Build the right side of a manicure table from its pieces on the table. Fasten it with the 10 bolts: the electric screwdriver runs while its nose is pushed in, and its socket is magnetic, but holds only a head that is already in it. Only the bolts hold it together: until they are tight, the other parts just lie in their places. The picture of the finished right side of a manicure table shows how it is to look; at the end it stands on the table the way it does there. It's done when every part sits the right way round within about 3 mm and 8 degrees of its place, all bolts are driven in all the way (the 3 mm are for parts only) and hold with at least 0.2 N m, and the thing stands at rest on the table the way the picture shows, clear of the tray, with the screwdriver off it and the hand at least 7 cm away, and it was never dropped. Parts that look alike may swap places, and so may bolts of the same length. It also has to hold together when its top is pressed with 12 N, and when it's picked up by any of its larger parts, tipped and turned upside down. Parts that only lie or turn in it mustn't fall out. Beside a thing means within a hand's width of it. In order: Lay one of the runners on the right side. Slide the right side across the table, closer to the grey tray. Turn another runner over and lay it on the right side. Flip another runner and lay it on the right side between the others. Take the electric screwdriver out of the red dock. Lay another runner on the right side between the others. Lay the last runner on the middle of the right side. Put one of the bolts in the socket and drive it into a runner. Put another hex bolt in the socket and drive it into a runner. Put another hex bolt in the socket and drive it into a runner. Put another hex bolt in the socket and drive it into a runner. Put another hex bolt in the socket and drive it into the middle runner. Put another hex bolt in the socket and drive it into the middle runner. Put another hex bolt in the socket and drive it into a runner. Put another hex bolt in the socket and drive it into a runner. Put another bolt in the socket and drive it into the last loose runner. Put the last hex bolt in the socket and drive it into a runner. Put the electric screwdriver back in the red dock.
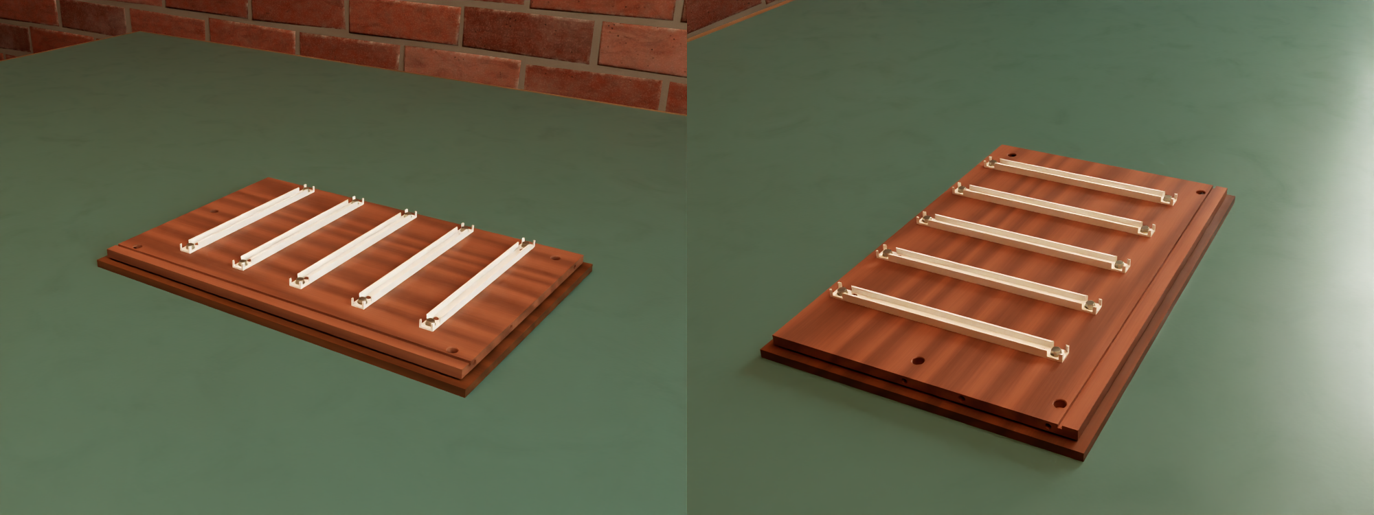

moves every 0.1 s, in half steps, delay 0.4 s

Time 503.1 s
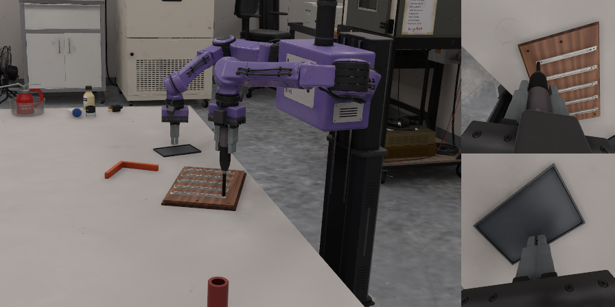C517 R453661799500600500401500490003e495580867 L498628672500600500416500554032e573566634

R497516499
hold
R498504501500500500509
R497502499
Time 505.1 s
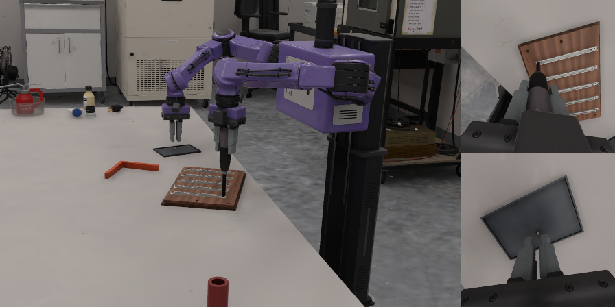C517 R453657798500600500408500461012e495576866 L498629672500600500416500554032e573567634

R487496493500386500497
R488502495502396499500
R490512495502414499500e491510492
R492522496500440500500
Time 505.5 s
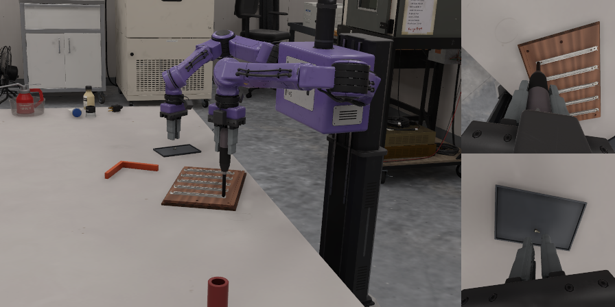C517 R452655796499600500451500413015e494577865 L498629672500600500416500554032e573567634

R497530497500464500500
R497530499500482500500
R499524498
R500514500500498500503
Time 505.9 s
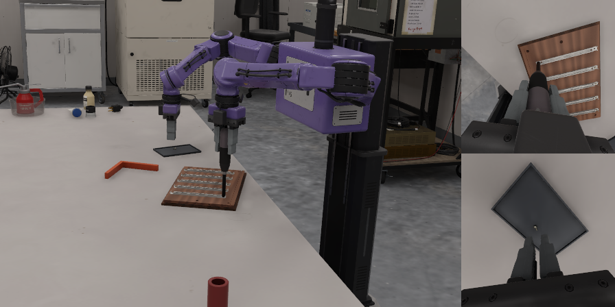C517 R450657796500600500502500400011e493578864 L498629672500600500415500553032e573567634

hold
R500502500500500500497
R499500498
hold
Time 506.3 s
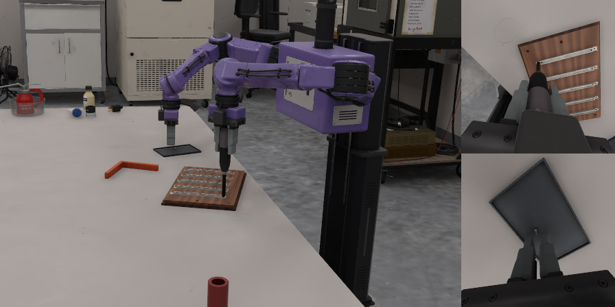C517 R450661796500600500510500401014e492579863 L498629672500600500416500554032e573567634

hold
hold
hold
hold
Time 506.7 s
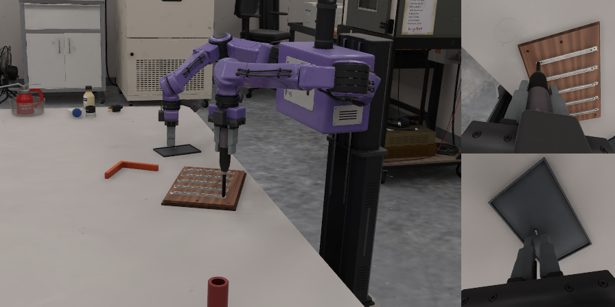C517 R450661796500600500510500401011e492579863 L498629672500600500416500554032e573567634

R500500500500500500503
hold
R500500500500500500497
hold
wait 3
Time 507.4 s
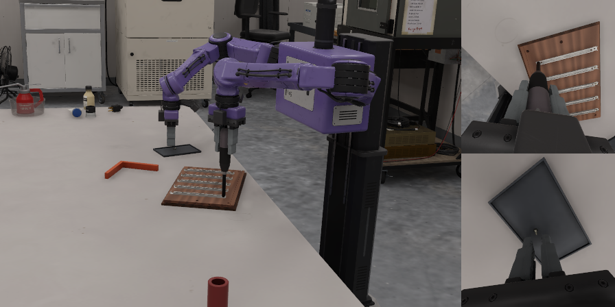C517 R450661796500600500510500401014e492579863 L498629672500600500416500554032e573567634

R497502499
R500506500500500500503
R500512500
R501520502500500500497
R498522501
R498522501
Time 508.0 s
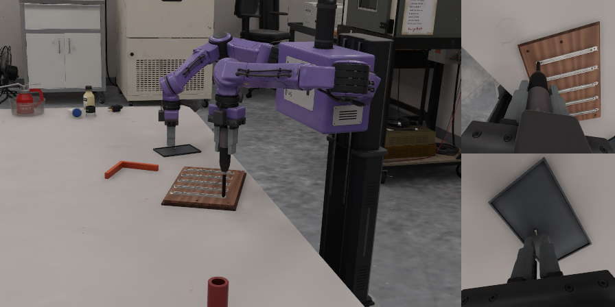C517 R450661796500600500510500401012e492579863 L498629672500600500416500554032e573567634

R497516499
R497510499
hold
hold
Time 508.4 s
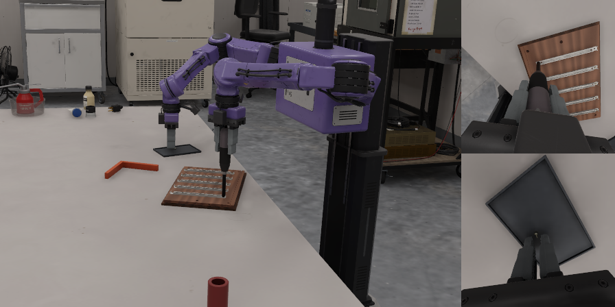C517 R450665796500600500510500401011e491580862 L498629672500600500416500554032e573567634

R500502500500500500503
R500502500500500500503
R500502500500500500497
hold
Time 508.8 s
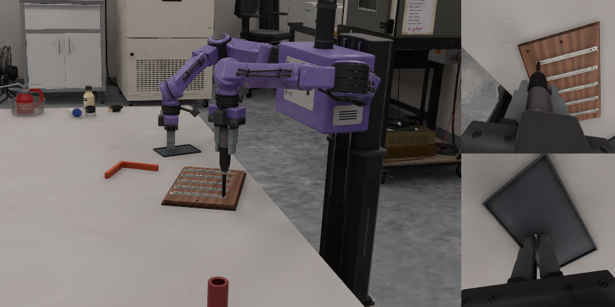C517 R450666796500600500510500401011e491580862 L498629672500600500416500554032e573567634

hold
hold
hold
hold
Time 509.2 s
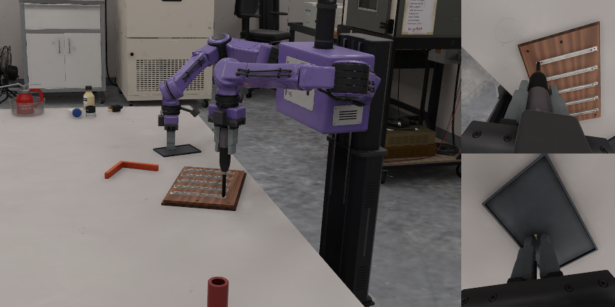C517 R450666796500600500510500401011e491580862 L498629672500600500416500554032e573567634

R497502499500500500503
hold
R499502498500500500497
hold
R499502498500500500497
